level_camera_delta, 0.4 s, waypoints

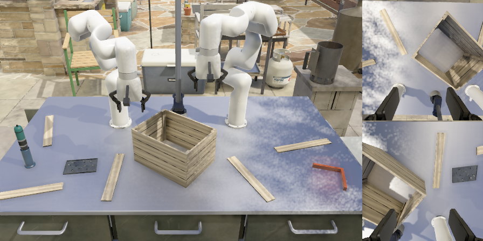R -210 672 1162, 0 100 0, -100 0 -1, 89. L 111 591 1205, 0 100 0, -100 0 -2, 82. Camera 976, 0 53 85, 100 0 0

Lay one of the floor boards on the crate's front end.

R500500500 L621574481500449500476
